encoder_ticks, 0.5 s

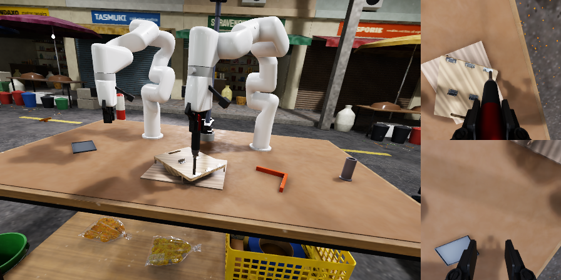R joints -25 -23 16 145 7 57 -124, 400 -379 190, 0 0 -100, 94 34 0, 40. L joints 32 20 -1 91 0 69 100, 551 32 233, 1 -1 -100, 93 -37 2, 30. Camera 1171 141 391, -94 -9 -32, -12 99 7
1759,1785,2234,3699,2132,2700,632,40,2411,2271,2040,3084,2048,2830,3181,30

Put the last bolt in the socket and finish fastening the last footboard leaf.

1759,1785,2234,3700,2132,2700,632,40,2410,2274,2040,3089,2048,2822,3181,15
